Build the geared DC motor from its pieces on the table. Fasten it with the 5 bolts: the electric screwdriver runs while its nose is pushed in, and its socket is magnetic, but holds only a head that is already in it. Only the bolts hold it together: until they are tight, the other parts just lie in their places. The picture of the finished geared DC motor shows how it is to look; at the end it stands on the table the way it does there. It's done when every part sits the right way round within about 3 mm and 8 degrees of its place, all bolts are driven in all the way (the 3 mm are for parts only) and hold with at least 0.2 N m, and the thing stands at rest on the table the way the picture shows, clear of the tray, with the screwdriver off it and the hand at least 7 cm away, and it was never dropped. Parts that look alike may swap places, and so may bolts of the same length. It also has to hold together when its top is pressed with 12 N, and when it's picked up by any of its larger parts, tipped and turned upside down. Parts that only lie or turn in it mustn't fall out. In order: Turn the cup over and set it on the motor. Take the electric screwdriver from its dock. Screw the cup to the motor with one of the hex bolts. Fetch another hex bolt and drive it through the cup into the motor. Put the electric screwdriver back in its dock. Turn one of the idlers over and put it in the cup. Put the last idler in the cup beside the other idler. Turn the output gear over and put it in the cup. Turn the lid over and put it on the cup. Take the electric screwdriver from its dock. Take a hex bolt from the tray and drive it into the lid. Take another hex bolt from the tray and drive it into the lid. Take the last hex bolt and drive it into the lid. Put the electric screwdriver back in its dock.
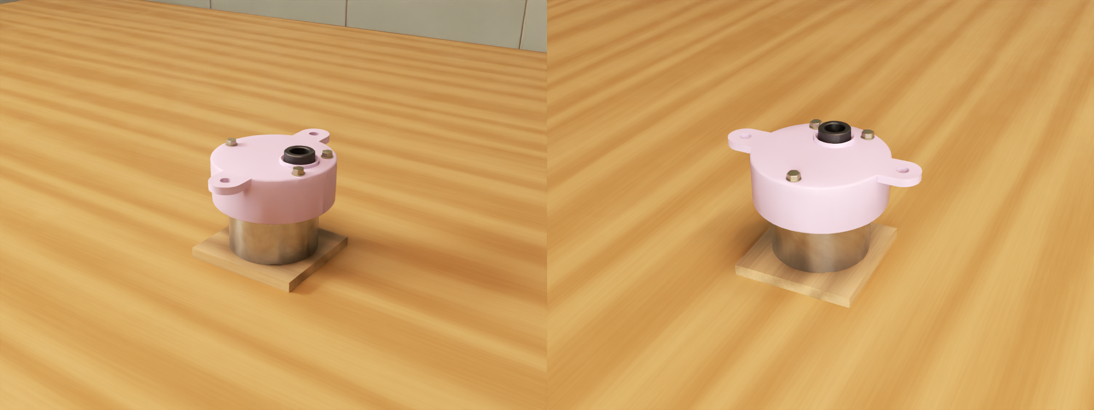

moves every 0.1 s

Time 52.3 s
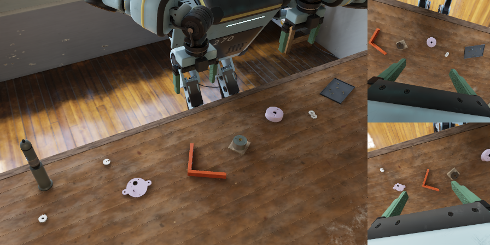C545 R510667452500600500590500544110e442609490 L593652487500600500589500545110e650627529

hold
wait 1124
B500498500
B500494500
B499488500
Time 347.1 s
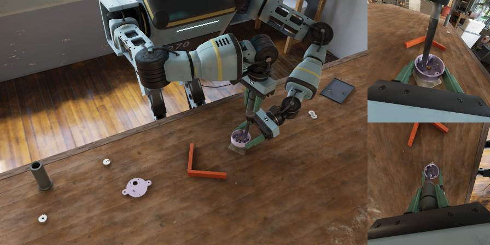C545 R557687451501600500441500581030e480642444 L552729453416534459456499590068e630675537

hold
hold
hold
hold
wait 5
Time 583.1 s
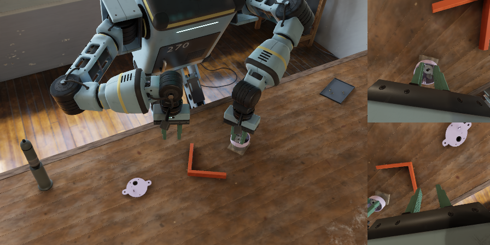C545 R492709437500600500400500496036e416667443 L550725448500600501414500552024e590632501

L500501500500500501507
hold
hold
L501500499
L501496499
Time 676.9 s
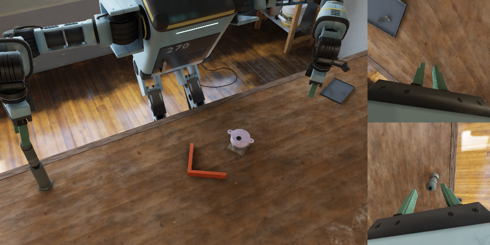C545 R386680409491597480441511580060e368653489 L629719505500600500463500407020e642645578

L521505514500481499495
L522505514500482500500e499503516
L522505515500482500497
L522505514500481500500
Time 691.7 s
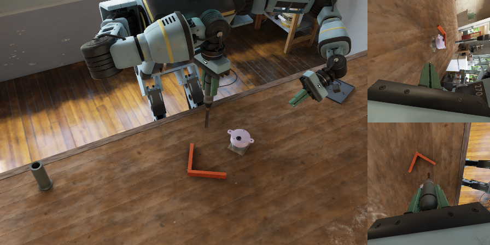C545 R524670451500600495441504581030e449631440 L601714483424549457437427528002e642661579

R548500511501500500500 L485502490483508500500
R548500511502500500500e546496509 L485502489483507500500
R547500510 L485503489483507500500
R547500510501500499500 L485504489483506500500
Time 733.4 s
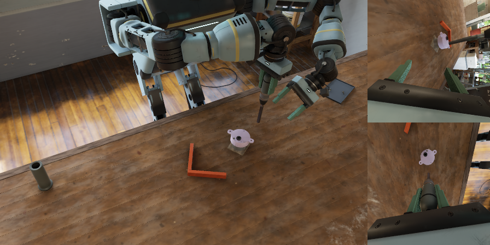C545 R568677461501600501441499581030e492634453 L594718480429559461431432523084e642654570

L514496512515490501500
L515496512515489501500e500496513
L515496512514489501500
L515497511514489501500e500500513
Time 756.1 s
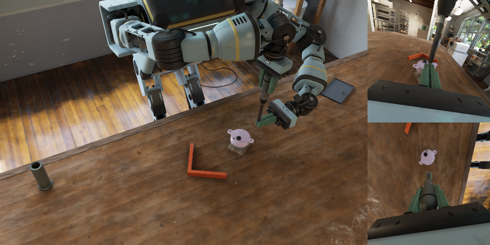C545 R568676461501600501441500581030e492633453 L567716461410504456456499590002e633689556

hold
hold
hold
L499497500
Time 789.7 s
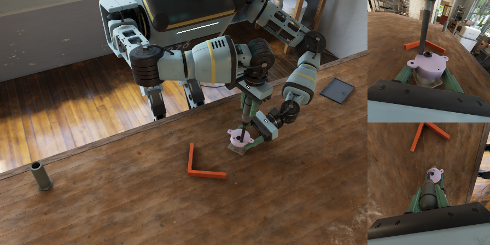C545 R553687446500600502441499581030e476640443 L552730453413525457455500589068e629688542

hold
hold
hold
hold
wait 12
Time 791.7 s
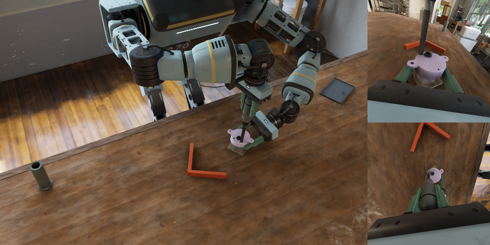C545 R553687446500600502441499581030e476640443 L552730453413525457455500589068e629688542

hold
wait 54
R500503500
R500498500
R500492500
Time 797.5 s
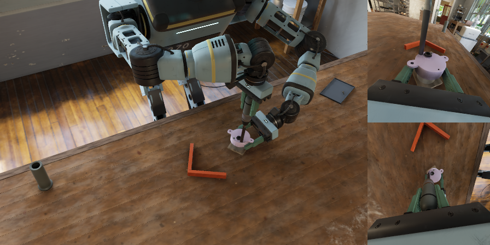C545 R553686446500600502441499581030e476640443 L552730453413525457455500590068e629688542

R500483500
R502473503
R514478514e514486509
R525488524 L500501500501500499516e499500499
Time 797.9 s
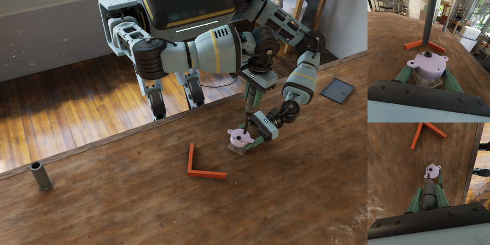C545 R557677450500600502441499581030e479636445 L552730453413525457456500590068e628687542

R531494529499500500500e529493517
R528499528499500500500 L500500500500500500500
R522493521
R513500513 L501501501
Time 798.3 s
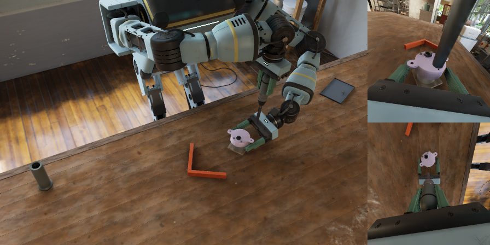C545 R568677460500600501441499581030e491634452 L552731453413526457456500590084e628688542

R506499505 L509500504
L518499508
L529498515
L536496519502500500500
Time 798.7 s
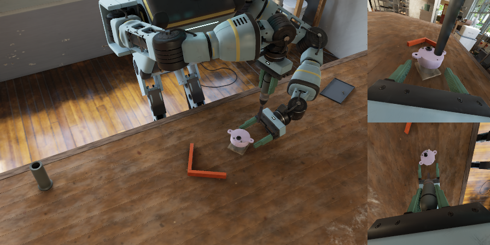C545 R568677461500600501441499581030e492634453 L561730458414526457455500590084e631686547

L536494518507498501500
L530493515511495502500
L522493512515494502500e512479513
L517493509517494502500
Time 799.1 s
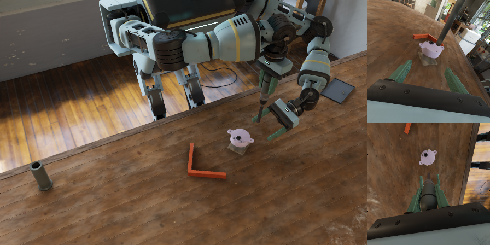C545 R568677461500600501441499581030e492634453 L573727464416532456449482584084e637679556

L515493508517493503500
L515493509517493503500
L515493510517493503500
L516493509517493502500
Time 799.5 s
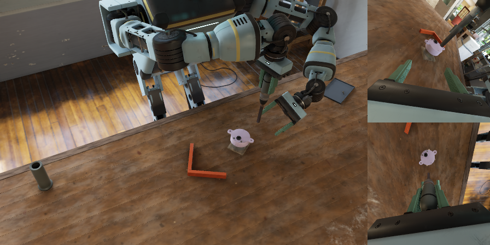C545 R568676461500600501441499581030e492634453 L580724468419539456442459571084e640671560

L515493510517493502500
L515493510517493502500
L515494510517493502500e503480506
L515494509517492503500
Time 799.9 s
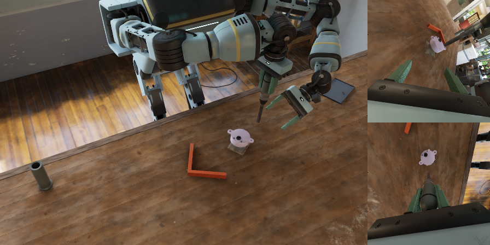C545 R568676461500600501441499581030e492634453 L587721472422547458437441551084e641663564

L516494508516491503500
L516495509516491502500
L515494509516491502500
L515495509516491502500
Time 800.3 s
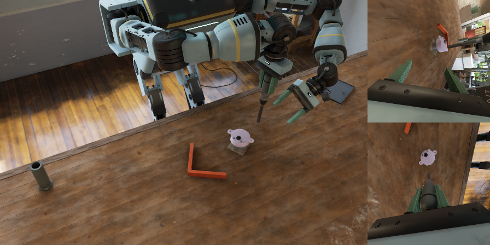C545 R568677461500600501441499581030e492634453 L593718476426554460434429526084e642656567

L515496510516490502500
L516496510516490501500
L516496510515490501500
L516496509515489501500
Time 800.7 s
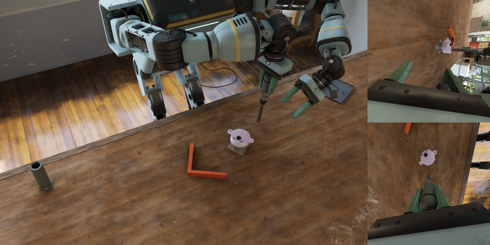C545 R568677461500600501441499581030e492634453 L600717481431561462434425498084e642652571

L515497509515489501500e500497510
L515497509515489502500
L516498510514488502500
L516497509514488501500e500500511
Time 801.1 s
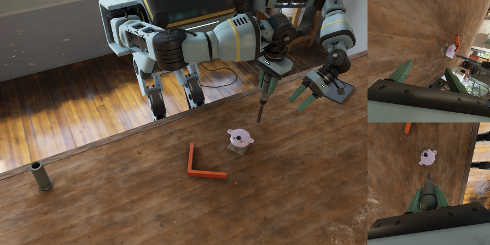C545 R568677461500600501441499581030e492634453 L607716485436568464439426470084e642650575

L515498510514488501500
L515498510514488501500
L516497509513487501500
L516499510514487500500e500501509
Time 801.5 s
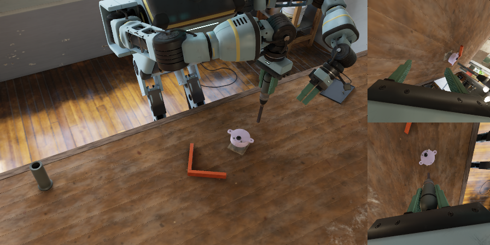C545 R568676461500600501441499581030e492634453 L614715489441574467449434445084e642649580

Re499497500 L516499510513487500500
L516499509513486500500e500501508
Re499497500 L516499508512486500500
R500502500500500500500 L515502511513486501503e500502506
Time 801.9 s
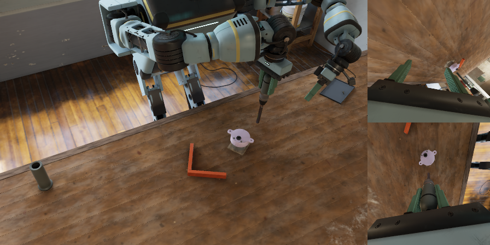C545 R569676461500600501441500581030e492634453 L621714493447579470463446424084e642649583

L516497508511486500500
L516503511512486500494e500507507
Re499495501 L516499509511485499500
L516502510511485499493
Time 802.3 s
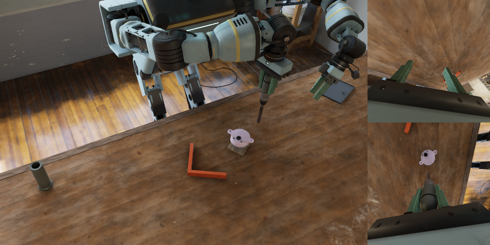C545 R569676461500600500441500581030e492634453 L628714498454584473482461410073e642650586

L515501509511485500500
L515502510511485500492
R500499500 L516501510510485499500
L516502510510484499491
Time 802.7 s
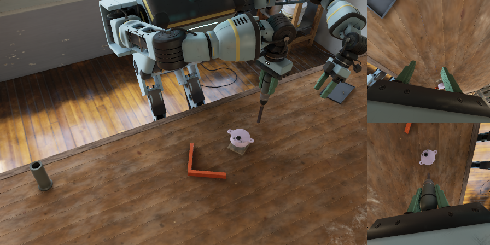C545 R569677461500600501441500581030e492633453 L635715502460589477504476403058e641649588

L516502510510484499500
L516502510509484499489e499504505
L516503510509484498500
L516503509509484498489
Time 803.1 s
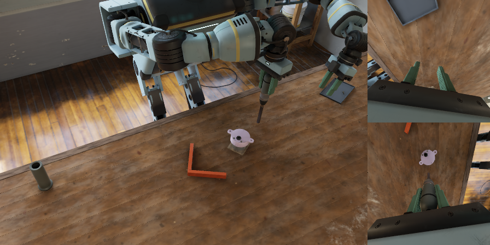C545 R569677461500600501441500581030e492634453 L642716506467592480528490405038e641650590

L516503509508483498500
L516504510508483498492
L516504510508483498500
L516504510507483498493
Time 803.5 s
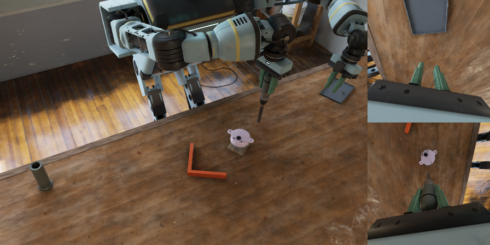C545 R569677461500600500441500581030e492634453 L649718511474595484552500414019e641651592

L516504510507483497500
L516505509507483497496
L516505509506483498500
L516506510506483498497
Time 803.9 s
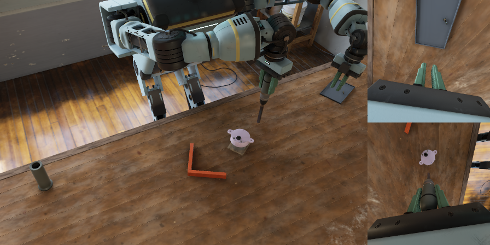C545 R569677461500600501441500581030e492634453 L656720515481597487572505431011e641651593

L516505510506483497500
L516505510505482496500
L516506510505482496500
L516506510505483496500
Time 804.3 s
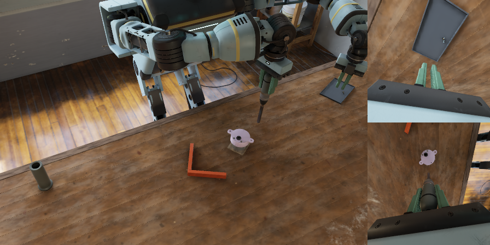C545 R569677461500600501441500581030e492634453 L663723520489599491588506453012e640652594

L516507510505483496500
L516507510504482497500
L516506510504482497500
L516507509504483496500
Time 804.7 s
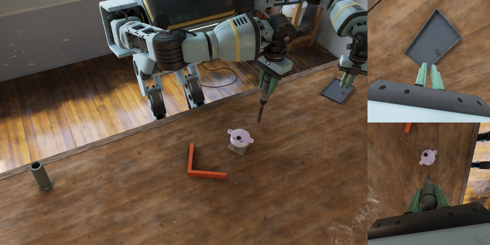C545 R569677461500600501441500581030e492634453 L670726524496600496598503479012e640653594

L515511509505483496500
L513515509504485497500
L508517506502491498500
L503516503
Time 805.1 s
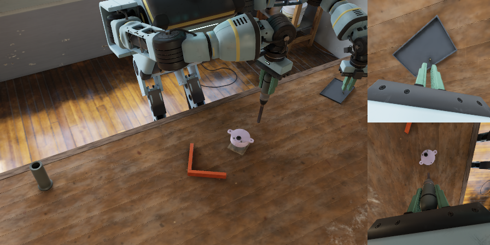C545 R569677461500600500441500581030e492634453 L675732527500600500600500497012e641653592

L500509500500499499500
hold
L500500500
hold
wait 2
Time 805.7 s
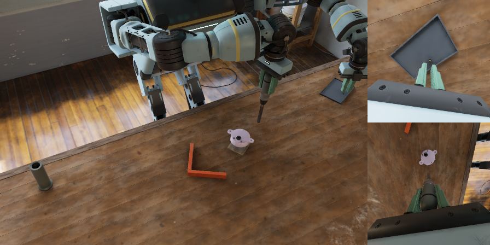C545 R569677461500600501441500581030e492634453 L675734527500600500600500497012e641654592

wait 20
L500501502
L500504506
L500507508
L500508509500499500503
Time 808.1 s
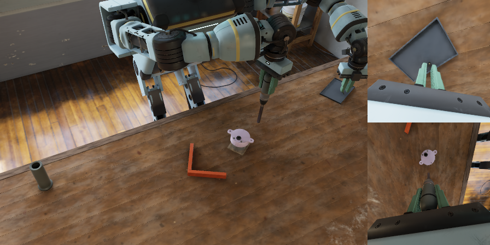C545 R569677461500600501441500581030e492634453 L675735529500600500600500497012e641654593

L500508506
L500507502500500500497
L500504500
hold
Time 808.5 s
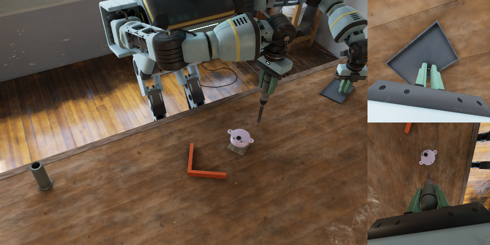C545 R569677461500600501441500581030e492634453 L675738531501600500600500498011e640655594

L500500500500500500497
hold
L500500500500500500497
hold
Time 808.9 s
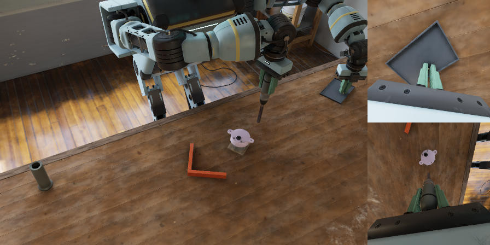C545 R569677461500600501441500581030e492634453 L675738531500600500600500498006e641655594

hold
L498499501
L495497503
L494498504
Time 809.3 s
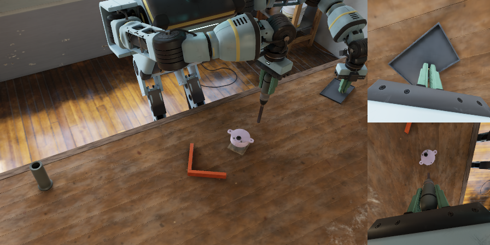C545 R569677461500600501441500581030e492634453 L674737531500600500600500498006e640655595

L495501504500500500504
L496503502
hold
L500498498
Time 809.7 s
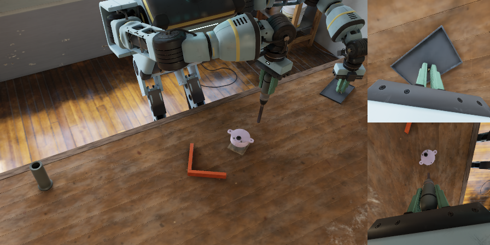C545 R569677461500600501441500581030e492634453 L672738532501600500600499498010e640656597

L500495496
L500494493
L500496490
L500498492
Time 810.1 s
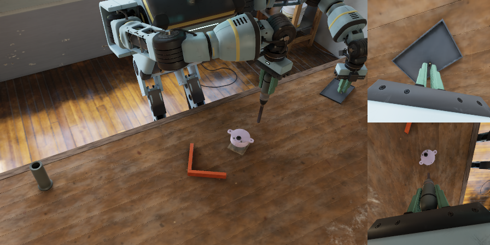C545 R569677461500600501441500581030e492634453 L672736529500600500600500498010e640655594

hold
hold
hold
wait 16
L500502500500498500500
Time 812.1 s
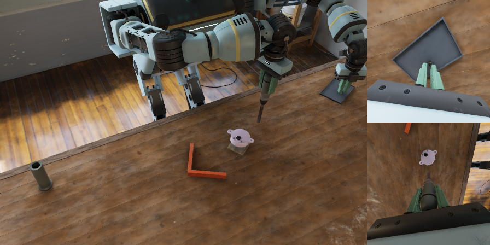C545 R569677461500600501441500581030e492634453 L672736529500600500600500498010e641655594

L500504499500497500503
L500505499500498500500
L500505500500499500497
hold
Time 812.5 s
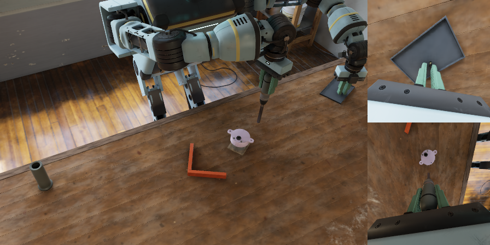C545 R569677461500600501441500581030e492634453 L672738528500600500600500501010e641655593

L500501500
L500500500500500500497
hold
L500500500500500500497
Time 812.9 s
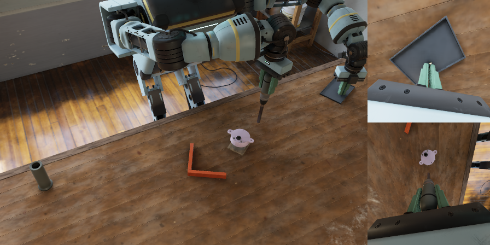C545 R569677461500600501441500581030e492634453 L672738528500600500600500501004e641655593

hold
hold
hold
hold
L500500500500500500507
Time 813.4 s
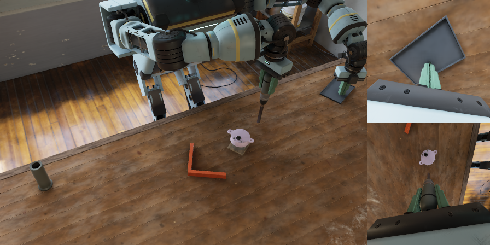C545 R569677461500600501441500581030e492634453 L672738528500600500600500501001e641655592

hold
hold
hold
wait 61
L500498501
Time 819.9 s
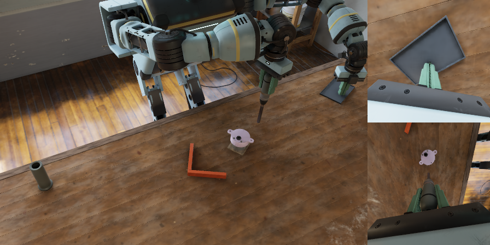C545 R569677461500600501441500581030e492634453 L672738528500600500600500501002e641655592

L500491501
L499483500500501501500
L495479497498506502500
L491478494497511503500
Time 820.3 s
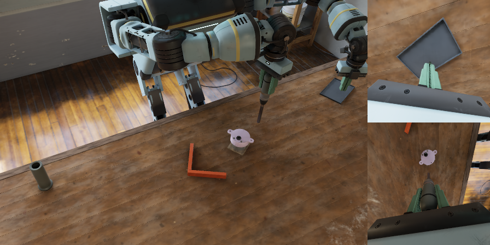C545 R569677461500600501441500581030e492634453 L671731528499600498600501495002e640654595

L488483492496514503500
L486490490495516504500
L486494490495517504500
L486494491495518504500
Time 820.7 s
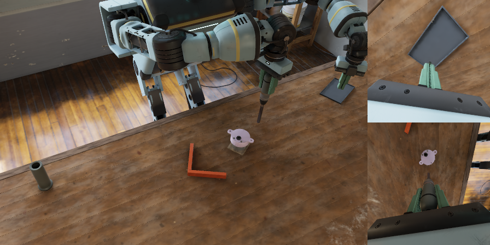C545 R569677461500600501441500581030e492634453 L665726523492599492595505471002e640654596

L486493491495517505500
L486493491495517505500
L486493491495517504500
L486493491494517503500
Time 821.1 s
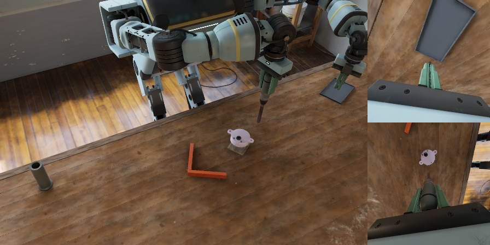C545 R569677461500600501441500581030e492634453 L659723519483598488584508446002e640654596

L486494491494517503500
L486495491494517504500
L485495491493517504500
L486495491493516503500
